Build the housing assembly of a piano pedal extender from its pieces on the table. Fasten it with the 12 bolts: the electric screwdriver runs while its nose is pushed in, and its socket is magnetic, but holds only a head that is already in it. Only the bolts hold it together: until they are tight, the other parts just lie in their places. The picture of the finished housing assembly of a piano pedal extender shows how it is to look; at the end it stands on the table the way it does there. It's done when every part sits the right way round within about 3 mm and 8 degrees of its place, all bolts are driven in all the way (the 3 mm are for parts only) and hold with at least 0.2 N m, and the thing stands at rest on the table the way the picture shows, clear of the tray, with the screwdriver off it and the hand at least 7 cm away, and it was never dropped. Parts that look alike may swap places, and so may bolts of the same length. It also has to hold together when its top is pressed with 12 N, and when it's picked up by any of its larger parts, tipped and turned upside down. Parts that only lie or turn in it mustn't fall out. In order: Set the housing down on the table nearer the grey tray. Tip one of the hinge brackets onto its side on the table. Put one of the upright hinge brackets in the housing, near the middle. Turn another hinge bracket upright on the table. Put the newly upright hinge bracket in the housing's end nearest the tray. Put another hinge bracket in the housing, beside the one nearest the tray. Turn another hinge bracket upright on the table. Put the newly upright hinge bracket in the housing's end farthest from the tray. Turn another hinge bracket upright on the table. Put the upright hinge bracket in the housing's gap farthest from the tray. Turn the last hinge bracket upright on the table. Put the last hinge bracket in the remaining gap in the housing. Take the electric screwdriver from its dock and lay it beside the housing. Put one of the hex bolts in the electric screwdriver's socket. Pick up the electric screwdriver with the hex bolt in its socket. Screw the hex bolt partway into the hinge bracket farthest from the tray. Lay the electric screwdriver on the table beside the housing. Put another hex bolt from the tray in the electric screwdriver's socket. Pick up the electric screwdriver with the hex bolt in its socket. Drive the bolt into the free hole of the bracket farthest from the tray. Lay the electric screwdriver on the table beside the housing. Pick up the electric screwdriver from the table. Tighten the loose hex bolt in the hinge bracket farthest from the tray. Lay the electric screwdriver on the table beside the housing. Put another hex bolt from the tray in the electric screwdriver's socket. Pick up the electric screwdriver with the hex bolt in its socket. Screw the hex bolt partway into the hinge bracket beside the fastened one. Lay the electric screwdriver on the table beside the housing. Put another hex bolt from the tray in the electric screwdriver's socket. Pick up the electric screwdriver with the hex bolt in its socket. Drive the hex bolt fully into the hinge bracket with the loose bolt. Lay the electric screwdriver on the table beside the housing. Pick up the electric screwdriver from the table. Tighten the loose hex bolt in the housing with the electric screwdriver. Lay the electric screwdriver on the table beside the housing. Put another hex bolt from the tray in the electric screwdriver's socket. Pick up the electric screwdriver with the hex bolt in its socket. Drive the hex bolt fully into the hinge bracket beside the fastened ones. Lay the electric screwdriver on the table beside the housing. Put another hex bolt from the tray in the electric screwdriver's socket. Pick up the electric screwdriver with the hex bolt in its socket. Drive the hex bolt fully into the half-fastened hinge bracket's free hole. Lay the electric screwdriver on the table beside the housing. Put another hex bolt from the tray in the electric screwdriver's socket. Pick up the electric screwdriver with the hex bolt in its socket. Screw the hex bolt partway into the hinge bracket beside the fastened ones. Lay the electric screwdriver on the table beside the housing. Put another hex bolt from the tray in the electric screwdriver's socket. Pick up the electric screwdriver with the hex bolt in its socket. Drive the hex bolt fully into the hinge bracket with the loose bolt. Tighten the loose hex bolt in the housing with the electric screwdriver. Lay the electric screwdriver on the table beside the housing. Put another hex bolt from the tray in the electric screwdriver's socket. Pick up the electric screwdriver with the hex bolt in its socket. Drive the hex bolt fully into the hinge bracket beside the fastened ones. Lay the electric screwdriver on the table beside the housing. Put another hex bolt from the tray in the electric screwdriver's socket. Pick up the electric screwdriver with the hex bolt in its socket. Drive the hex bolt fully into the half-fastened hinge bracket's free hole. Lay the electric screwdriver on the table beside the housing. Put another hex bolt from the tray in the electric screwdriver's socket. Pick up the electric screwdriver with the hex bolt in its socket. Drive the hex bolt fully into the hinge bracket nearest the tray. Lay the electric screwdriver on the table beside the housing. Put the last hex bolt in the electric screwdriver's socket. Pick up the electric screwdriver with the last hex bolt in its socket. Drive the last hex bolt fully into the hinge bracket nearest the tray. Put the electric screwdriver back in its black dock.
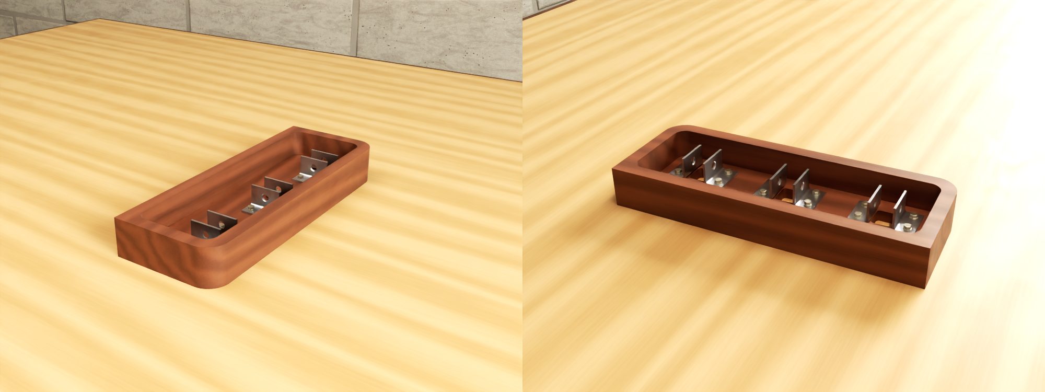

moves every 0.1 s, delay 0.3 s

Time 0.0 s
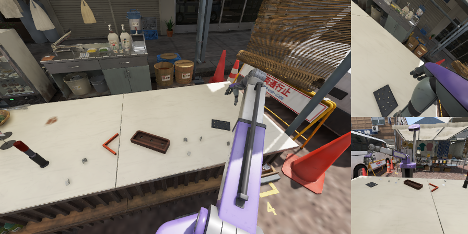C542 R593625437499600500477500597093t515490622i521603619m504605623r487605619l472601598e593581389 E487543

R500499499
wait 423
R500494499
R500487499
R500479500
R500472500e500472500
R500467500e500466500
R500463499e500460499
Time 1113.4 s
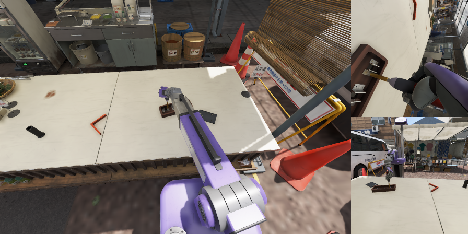C554 R482685435524569568403512522011t515534621i521561623m505558621r488557620l473559608e504640373 E495554

R501500499
hold
hold
hold
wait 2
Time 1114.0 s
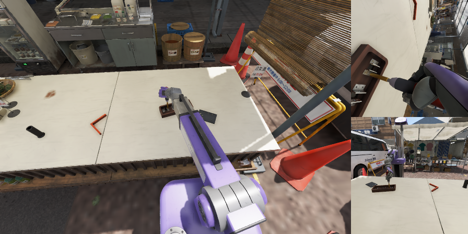C554 R482686435524569568403512522011t515534621i521561623m505558621r488557620l473559608e504640374 E495554

hold
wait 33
R501499499t502520491i499487496m500498499
R501500499t503526487i499483494m500496498
R501501499t504527487i499482494m500496498
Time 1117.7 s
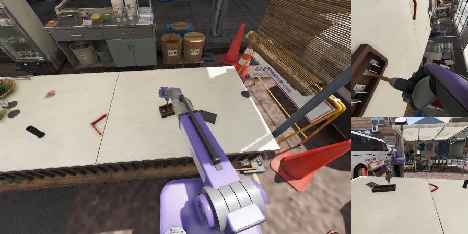C554 R482686435524569568403512522011t515534621i521561623m505558621r488557620l473559608e504640373 E495554

R501501498t504527487i499482494m500496499r500498500l500498500
R501500498
R501501498
hold
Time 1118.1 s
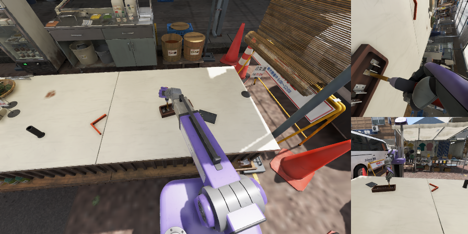C554 R482686435524569568403512522007t515536620i521560622m505554619r488557620l473559608e504641374 E495554

hold
R501501500
hold
hold
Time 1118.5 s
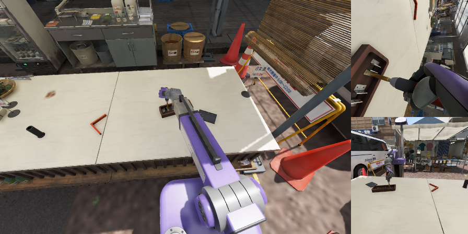C554 R482687435524569568403512522006t514536620i520561622m505552619r488555620l473557607e504641373 E495554

R501501499
R501502499
hold
hold
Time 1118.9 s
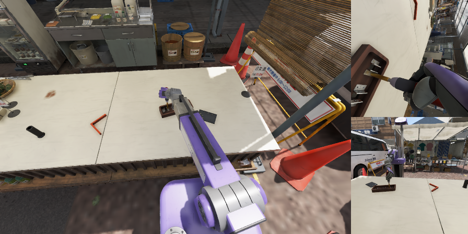C554 R482687435524569568403512522006t514536620i520561622m505552619r488555620l473557607e504641374 E495554

hold
R501502500
hold
hold
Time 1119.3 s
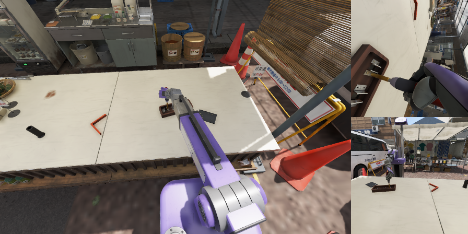C554 R482687435524569568403512522006t514536620i520561622m505552619r488555620l473557607e504641374 E495554

R501502499
hold
hold
R501502500
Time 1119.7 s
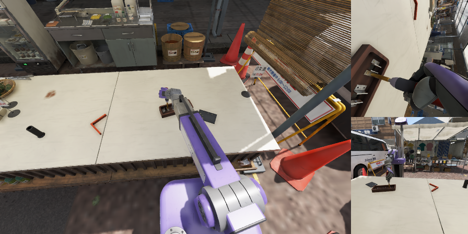C554 R482687435524569568403512522006t514536620i520561622m505552619r488555620l473557607e504642374 E495554

hold
R501503500
hold
hold
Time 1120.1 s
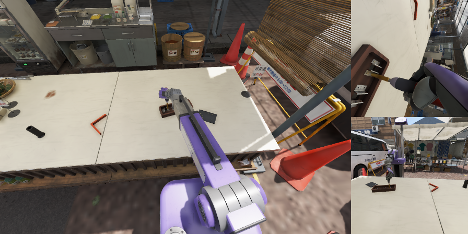C554 R482687435524569568403512522006t514536620i520561622m505552619r488555620l473557607e504642374 E495554

hold
hold
R501503500
hold
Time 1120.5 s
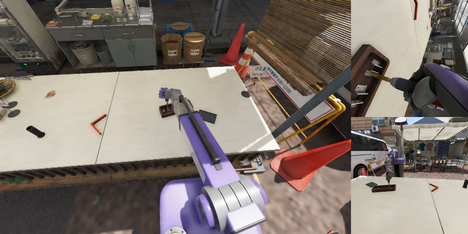C554 R482688435524569568403512522006t513536620i520561622m505552619r488555620l473557607e504642374 E495554

hold
hold
hold
hold
